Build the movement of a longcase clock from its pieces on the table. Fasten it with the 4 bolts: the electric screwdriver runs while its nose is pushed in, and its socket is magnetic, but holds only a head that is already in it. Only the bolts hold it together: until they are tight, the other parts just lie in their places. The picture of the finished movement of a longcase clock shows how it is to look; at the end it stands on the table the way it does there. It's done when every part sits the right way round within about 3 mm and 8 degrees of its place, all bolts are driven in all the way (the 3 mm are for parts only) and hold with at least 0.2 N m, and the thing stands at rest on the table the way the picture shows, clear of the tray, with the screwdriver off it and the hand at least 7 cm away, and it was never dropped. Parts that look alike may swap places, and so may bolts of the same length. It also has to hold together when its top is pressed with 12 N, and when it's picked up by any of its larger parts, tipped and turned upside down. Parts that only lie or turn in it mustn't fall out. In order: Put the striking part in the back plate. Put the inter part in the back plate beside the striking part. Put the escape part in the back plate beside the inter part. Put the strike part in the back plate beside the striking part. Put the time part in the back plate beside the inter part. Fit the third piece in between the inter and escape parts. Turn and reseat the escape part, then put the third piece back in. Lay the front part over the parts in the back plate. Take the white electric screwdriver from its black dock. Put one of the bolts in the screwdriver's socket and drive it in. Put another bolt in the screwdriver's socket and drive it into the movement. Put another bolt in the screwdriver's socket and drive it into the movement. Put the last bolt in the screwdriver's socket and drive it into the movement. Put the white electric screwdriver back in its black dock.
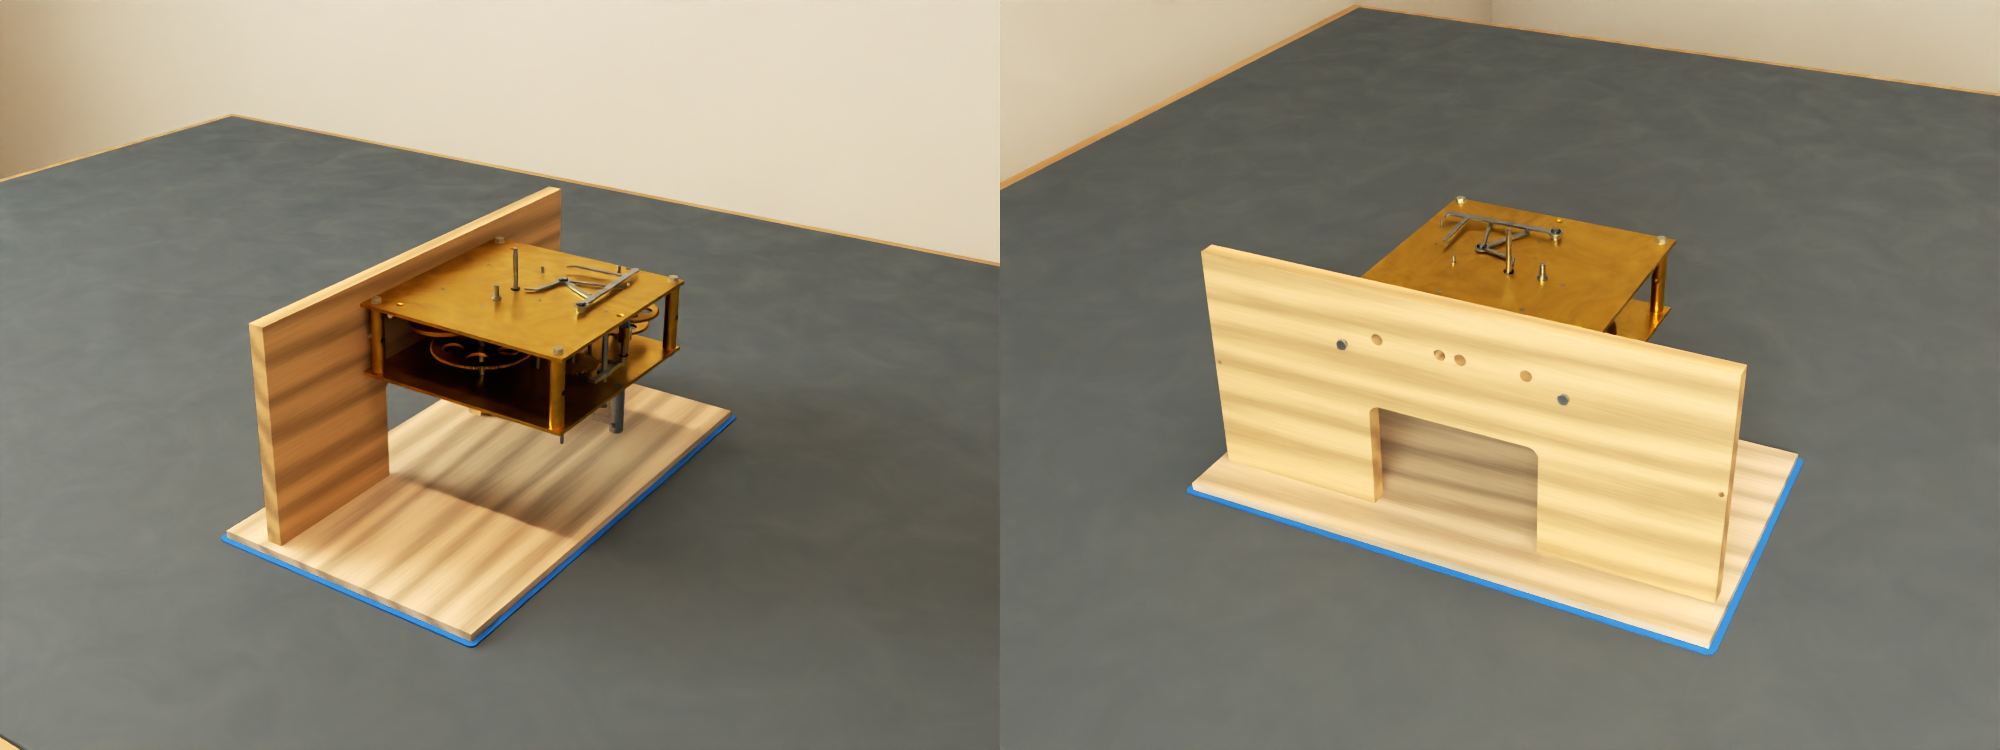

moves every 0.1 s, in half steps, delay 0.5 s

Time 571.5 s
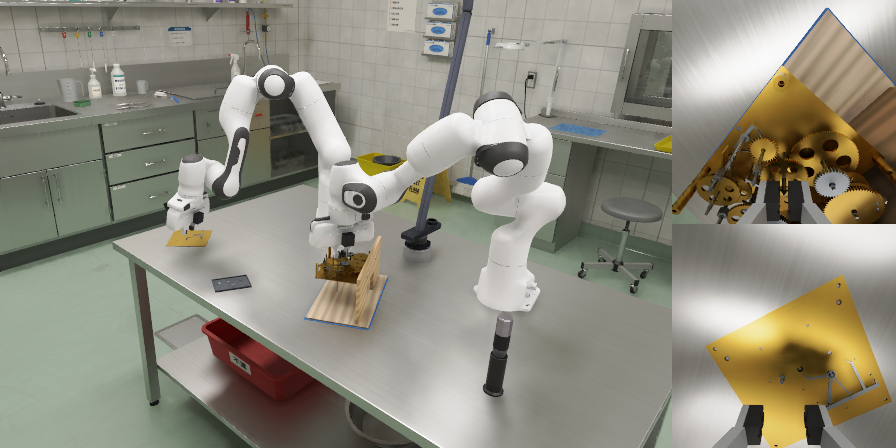C523 R370704711485599508542499591031e447570734 L509681622498600499591502541006e600573571

hold
hold
hold
hold
hold
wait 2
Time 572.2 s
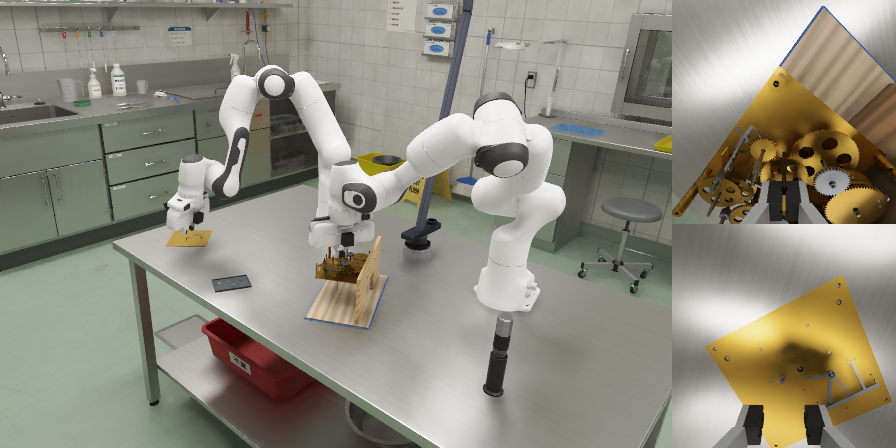C523 R370704711485599508542499591031e447570734 L509681622498600499592502540002e600573571

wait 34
L500498500498500501500
L500494500499500503500
L500490500498496504500
L500492500498488505500
L500494500500478504500
L499498498501468502500
L500500500503456501500
L499500503503446501500
L500500500502440503500
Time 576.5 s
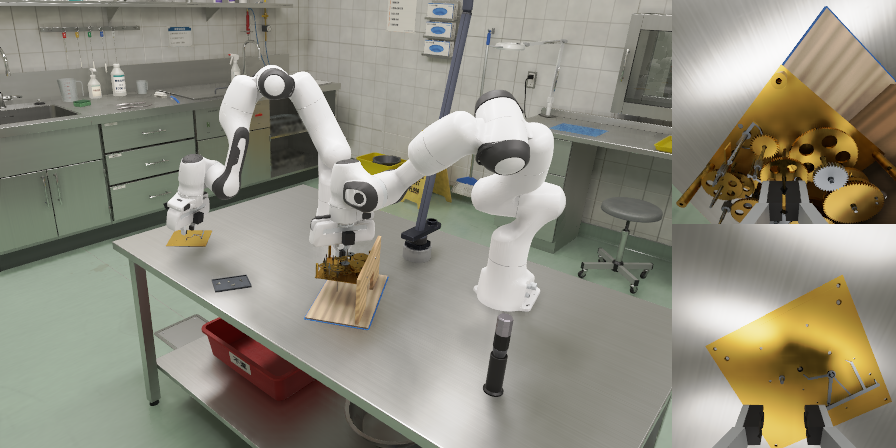C523 R370704711485599508542499591031e447570734 L509680622496600497591505542002e601572572

L500500500502440503500
L500500500504440502500
L500500500503440501500
L502500499503446501500
L501500502501454502500
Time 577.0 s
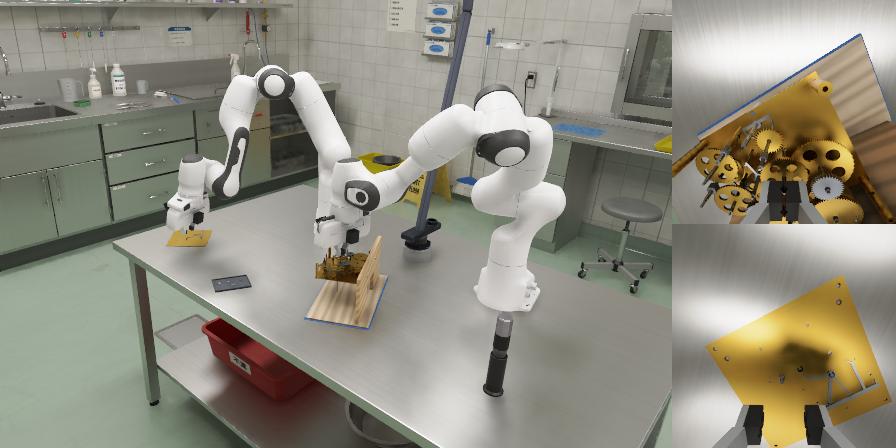C523 R370704711485599508542499591031e447570734 L509680622495600497568505573002e602568576

L500500500501466502500
L500498500501476502500
L499498498500486500500
L500500500500494500500
L500500500
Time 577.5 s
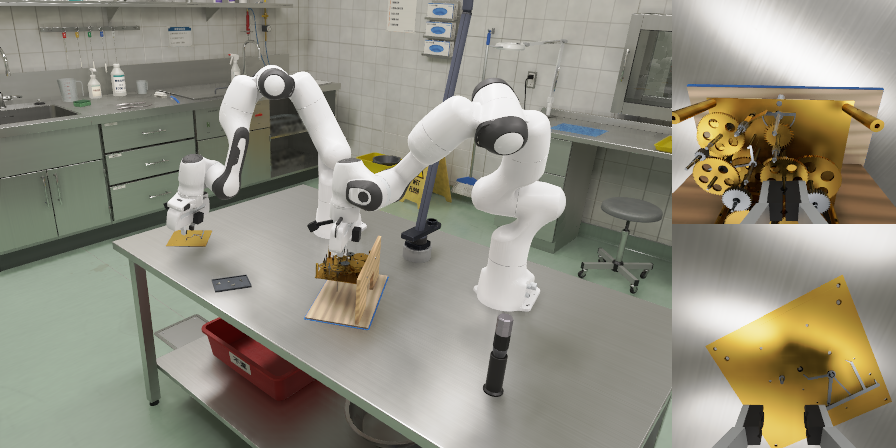C523 R370704711485599508542499591031e447570734 L509680621495600497520504598002e601564583

hold
L500500500500500500500
L500500500
hold
hold
